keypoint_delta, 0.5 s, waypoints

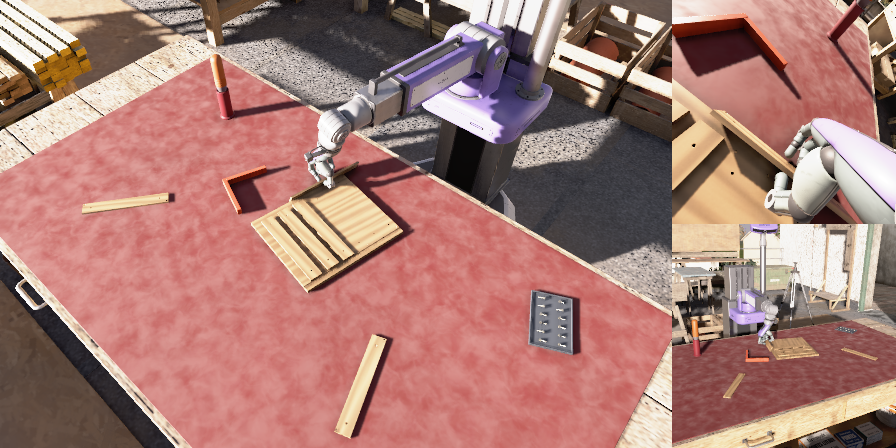R -38 1083 1031, 22 93 -30, -56 37 74, 8, tips 18 28 103, 18 68 105, 6 36 85, -8 31 76, -18 31 68. Base. Camera 1092, 0 77 63, 100 0 0

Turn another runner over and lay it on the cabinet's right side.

R510491485465521547473506537t502519493i504479490m500498495r500499496l502499496 B500500500
